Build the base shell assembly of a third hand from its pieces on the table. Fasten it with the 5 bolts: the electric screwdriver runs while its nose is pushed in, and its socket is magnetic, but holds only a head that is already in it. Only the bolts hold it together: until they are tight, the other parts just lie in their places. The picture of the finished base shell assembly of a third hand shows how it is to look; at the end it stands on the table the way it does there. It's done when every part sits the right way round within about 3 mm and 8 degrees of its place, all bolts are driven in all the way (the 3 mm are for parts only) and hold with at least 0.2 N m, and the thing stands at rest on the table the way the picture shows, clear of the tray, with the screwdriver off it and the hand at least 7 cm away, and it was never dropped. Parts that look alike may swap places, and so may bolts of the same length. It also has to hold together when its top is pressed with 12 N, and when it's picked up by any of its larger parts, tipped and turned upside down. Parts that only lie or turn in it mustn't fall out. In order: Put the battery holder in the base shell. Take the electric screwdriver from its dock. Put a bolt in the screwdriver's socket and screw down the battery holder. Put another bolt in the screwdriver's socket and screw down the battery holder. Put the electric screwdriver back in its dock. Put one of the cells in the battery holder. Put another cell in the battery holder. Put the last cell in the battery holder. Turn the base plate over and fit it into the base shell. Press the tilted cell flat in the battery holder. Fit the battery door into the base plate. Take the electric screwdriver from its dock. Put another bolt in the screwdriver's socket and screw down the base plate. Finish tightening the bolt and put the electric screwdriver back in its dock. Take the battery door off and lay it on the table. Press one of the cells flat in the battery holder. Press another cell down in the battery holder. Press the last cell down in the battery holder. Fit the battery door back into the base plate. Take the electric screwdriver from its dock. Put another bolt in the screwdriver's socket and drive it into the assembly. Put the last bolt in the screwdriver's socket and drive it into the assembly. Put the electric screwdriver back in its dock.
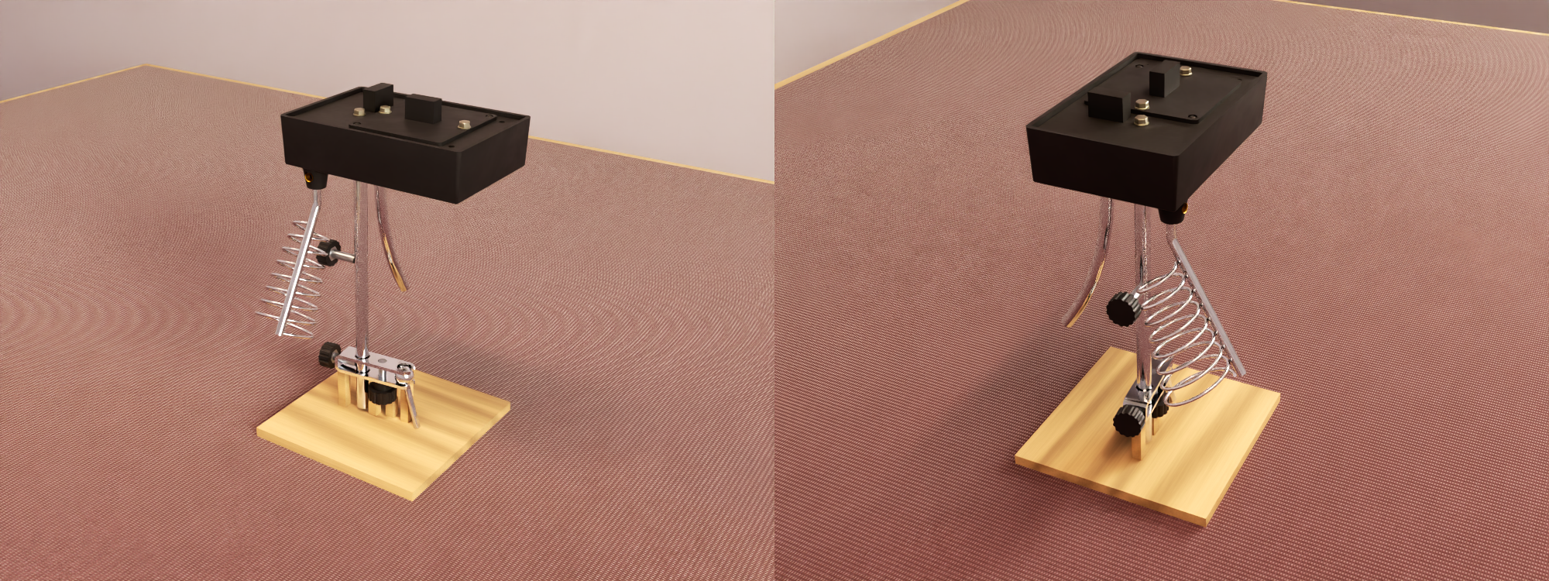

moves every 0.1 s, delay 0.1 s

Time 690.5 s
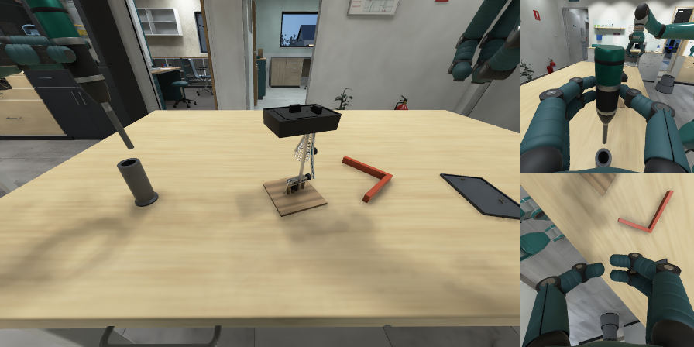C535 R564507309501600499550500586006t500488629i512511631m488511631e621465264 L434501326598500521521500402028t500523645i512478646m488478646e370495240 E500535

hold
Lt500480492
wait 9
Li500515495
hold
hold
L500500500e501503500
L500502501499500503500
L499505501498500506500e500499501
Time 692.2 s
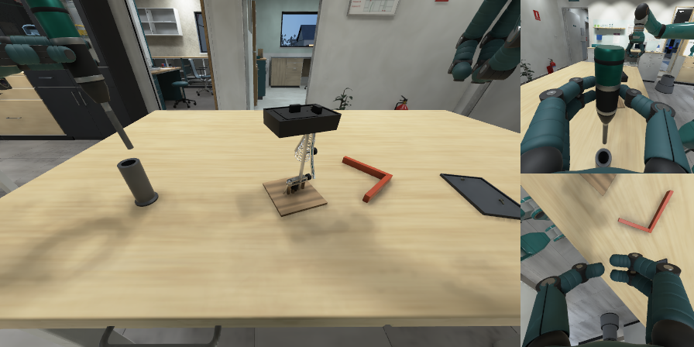C535 R564507309501600499550500586006t500488629i512511631m488511631e621465264 L434501326598500521521500402028t500523645i512478646m488478646e370495240 E500535

L499504501499500507500
L499503500499500506500e500498501
L499500500
L500500500500500501500
hold
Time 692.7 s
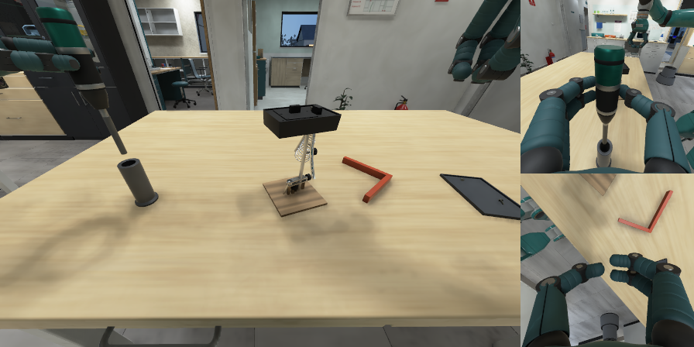C535 R564507309501600499550500586006t500488629i512511631m488511631e621465264 L433503327597510521521500402028t500523645i512478646m488478646e370495240 E500535

hold
hold
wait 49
L500500500
L500503500
L500505500e503508500
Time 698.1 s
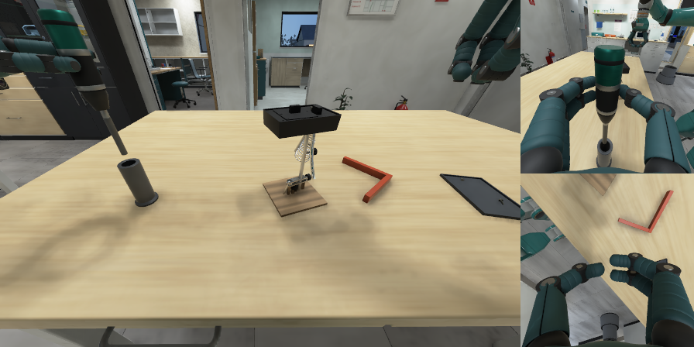C535 R564508309501600499550500586006t500488629i512511631m488511631e621465264 L433504327597511521521500402028t500523645i512478646m488478646e370495240 E500535

L500505500
L500504500e504509500
L500503500
L500504499e504509500
L500504499
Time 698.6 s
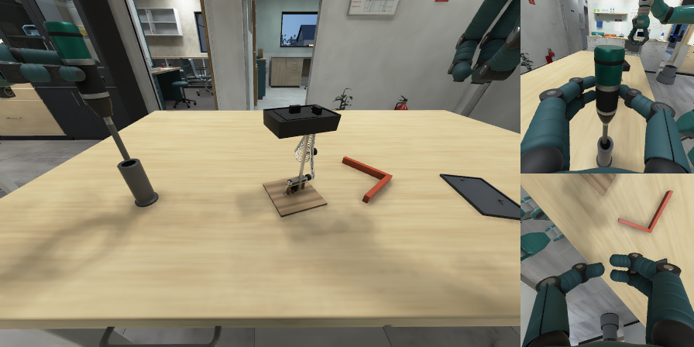C535 R564508309501600499550500586006t500488629i512511631m488511631e621465264 L433506327597511521521500402028t500523645i512478646m488478646e372499240 E500535

L500505500e503508500
L500504500
L500505499e504509499
L500503499
L500503500
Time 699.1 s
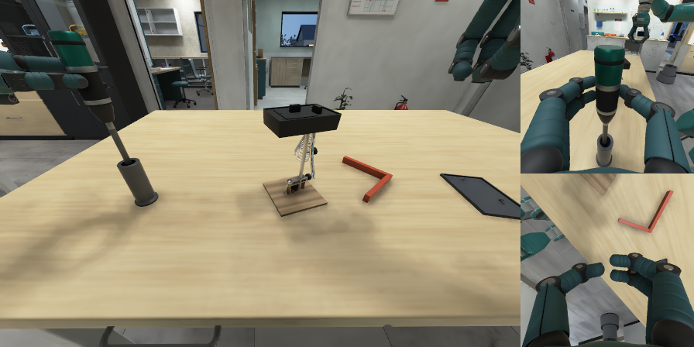C535 R564507309501600499550500586006t500488629i512511631m488511631e621465264 L433509327597511521521500402028t500523645i512478646m488478646e373503240 E500535

L500501500e502504501
hold
hold
hold
Lm500516494
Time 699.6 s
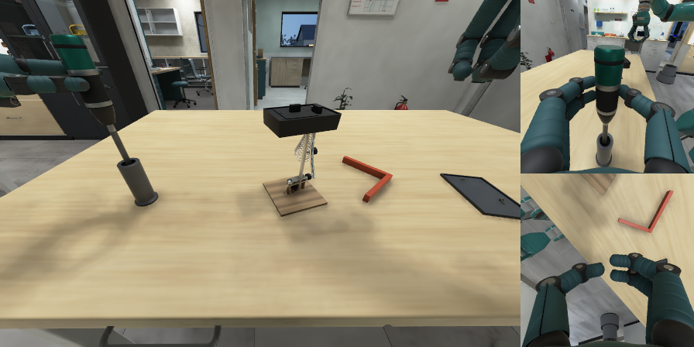C535 R564507309501600499550500586006t500488629i512511631m488511631e621464265 L433509327597511521521500402028t500523645i512478646m488478646e374505240 E500535

L500500500
L500506500
L500513500
L500516500
L500516500
L500517500
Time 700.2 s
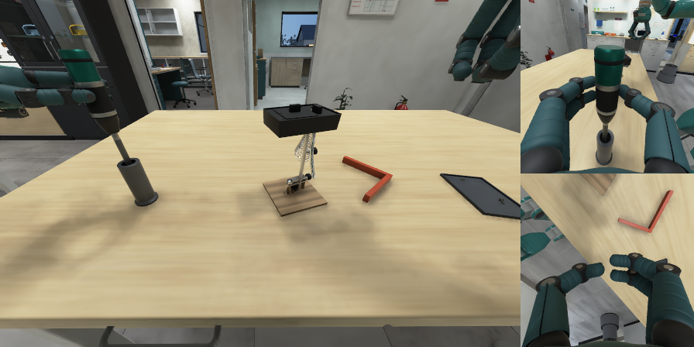C535 R564507309501600499550500586006t500488629i512511631m488511631e621464265 L433513327597511521521500402028t500523645i512478646m488478646e376507240 E500535

L500518499
L500517500
L500517500
L500516500
L500514500
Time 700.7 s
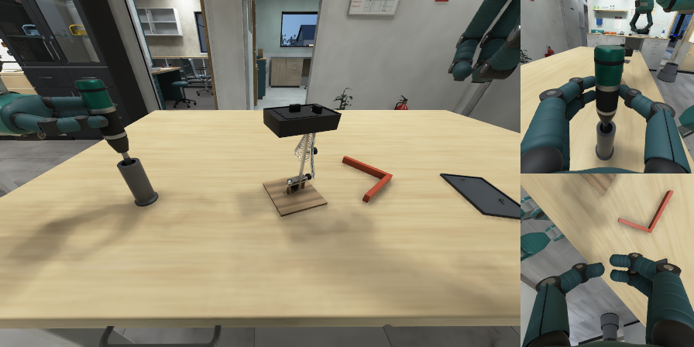C535 R564507309501600499550500586006t500488629i512511631m488511631e621464265 L433523327597510521521500402028t500523645i512478646m488478646e379511240 E500535

L500509500
hold
hold
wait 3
L500500500
L500502500
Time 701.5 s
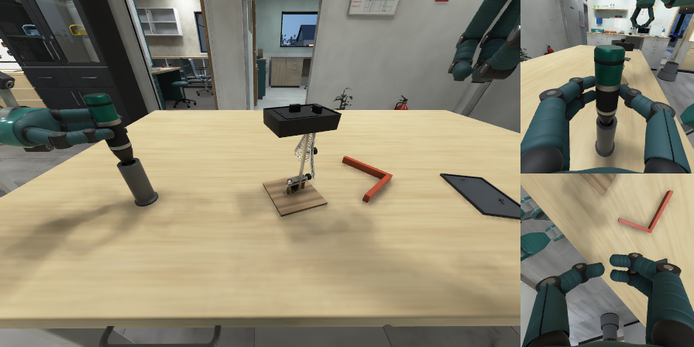C535 R564507309501600499550500586006t500488629i512511631m488511631e621464264 L433528327597511521521500402028t500523645i512478646m488478646e380513241 E500535

L500504500
L500505500
L500505500
L500504500
L500504500t500479492
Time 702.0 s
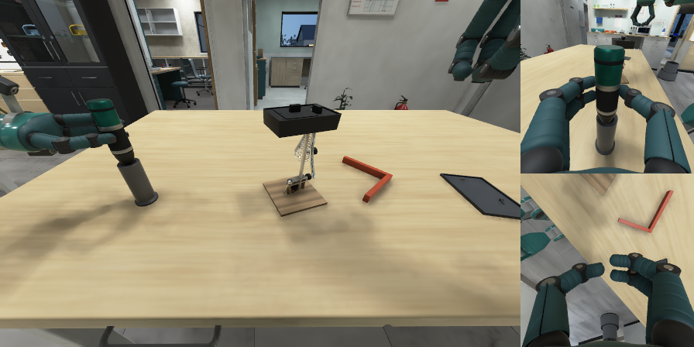C535 R564507309501600499550500586006t500488629i512511631m488511631e621464264 L433531327597511521521500402028t500523645i512478646m488478646e381514241 E500535

L500504501
L500505501
L500500500
hold
hold
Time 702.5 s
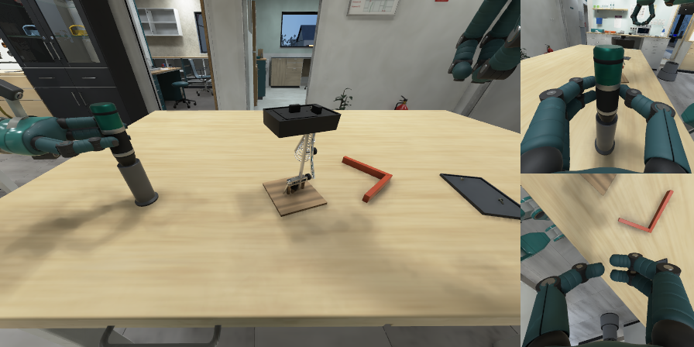C535 R564507309501600499550500586006t500488629i512511631m488511631e621465265 L433532327597510521521500402028t500523645i512478646m488478646e381514241 E500535

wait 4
Lt500481493i500514496m500514496
L500500501t500491497i500506498m500507498
Lt500501500i500499500m500499500
L500500501t500502500i500498500m500498500
Lt500502500i500497500m500497500
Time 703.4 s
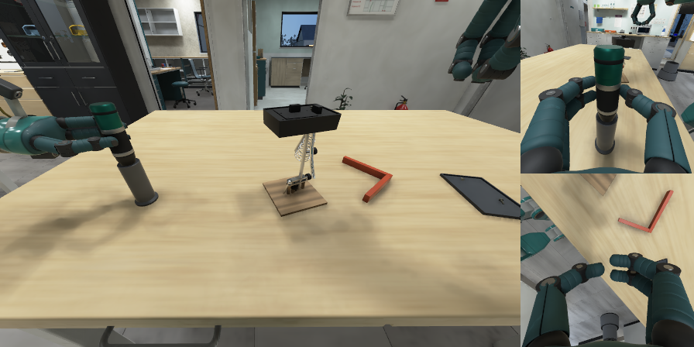C535 R564507309501600499550500586006t500488629i512511631m488511631e621464265 L433532327597511521521500402031t500525645i512477646m488477646e381514241 E500535

Lt500503500i500496500m500496500
Lt500509500i500490500m500490500
Lt500520499i500483500m500482500
Lt500516500i500485500m500484501
Lt500510500
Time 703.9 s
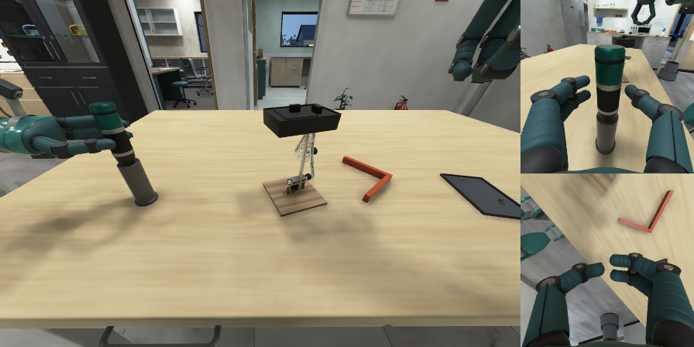C535 R564507309501600499550500586006t500488629i512511631m488511631e621464265 L433532327597511521521500402057t500539645i512465647m488465646e381514241 E500535

Li500495500
hold
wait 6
L499500500
L493499499
L484498498
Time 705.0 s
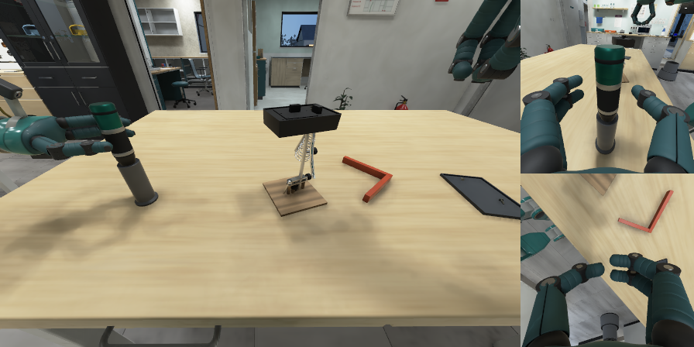C535 R564507309501600499550500586006t500488629i512511631m488511631e621464265 L433532327597511521521500402070t500544645i512457647m488457647e381514241 E500535

L475497496
L469496493
L470496493
L476497495
L486499497
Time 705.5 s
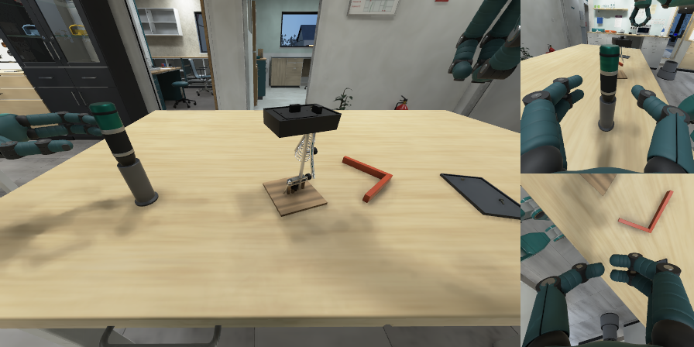C535 R564507309501600499550500586006t500488629i512511631m488511631e621464265 L419530324597511521521500402070t500544645i512457647m488457647e378511240 E500535

hold
hold
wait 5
L500499500t500497500i500502500m500502500
L500495500502501505500
L499491500506503512500t500488499i500509499m500509499
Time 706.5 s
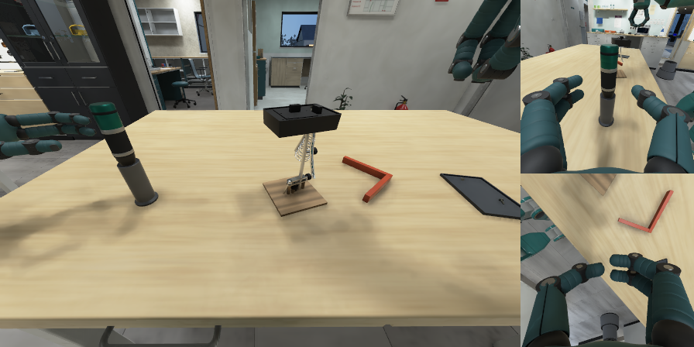C535 R564507309501600499550500586006t500488629i512511631m488511631e621464265 L416530324597511521521500402070t500544645i512457647m488458647e378510240 E500535

L500485500510504519500t500478496i500517497m500517497
L501481501512505525500t500474494i500521496m500521496e482469497
L503480501513507527500t500506501i500497501m500497501
L506482501513509527500
L510484501512511527500m500487502
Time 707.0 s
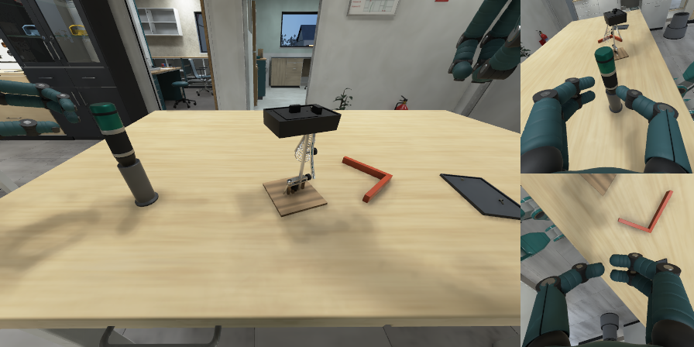C535 R564507309501600499550500586006t500488629i512511631m488511631e621464264 L417522324589542517508524403030t500522642i512475644m488475644e371498239 E500535

L513482503512512527500
L515484503510514526500
L516485503507516526500
L516485503505518526500
L516485503504519525500
